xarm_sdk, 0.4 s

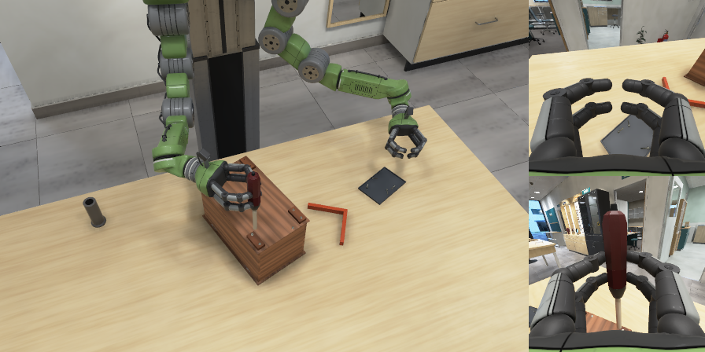R 714 -158 1149, 77 64 7, 64 -77 -3, 23, tips 18 -20 145, 18 19 145, -18 19 145, -18 -20 145. L 567 420 920, 91 -33 -26, -35 -94 0, 12, tips 18 14 131, 18 -14 131, -18 -14 131, -18 14 131. Base. Camera 1341 -361 1988, -61 23 -76, 34 94 0
right.set_servo_cartesian([713.7, -158.4, 1149.2, -24.2, -85.8, -116.0])
right.set_gripper_position(153)
right.move_thumb(17.8, -20.0, 145.3)
right.move_index(18.4, 18.6, 145.4)
right.move_middle(-18.4, 19.0, 145.4)
right.move_ring(-18.4, -19.6, 145.2)
left.set_servo_cartesian([566.7, 419.9, 920.2, -179.6, -75.2, -20.7])
left.set_gripper_position(80)
left.move_thumb(18.4, 13.9, 130.7)
left.move_index(18.4, -14.0, 130.5)
left.move_middle(-18.4, -13.8, 130.6)
left.move_ring(-18.4, 13.6, 130.7)
base.move(0.0, 0.0, 0.0)

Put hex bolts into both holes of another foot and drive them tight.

right.set_servo_cartesian([699.7, -161.9, 1127.9, -20.0, -86.0, -129.6])
right.set_gripper_position(52)
right.move_thumb(18.5, 1.9, 135.7)
right.move_index(19.4, -15.3, 127.4)
right.move_middle(-17.4, -15.8, 126.6)
right.move_ring(-18.4, 14.3, 127.2)
left.set_servo_cartesian([566.5, 420.0, 920.4, -179.1, -75.3, -21.1])
left.set_gripper_position(79)
left.move_thumb(18.4, 13.8, 130.8)
left.move_index(18.4, -13.8, 130.3)
left.move_middle(-18.4, -13.9, 130.5)
left.move_ring(-18.4, 13.7, 130.6)
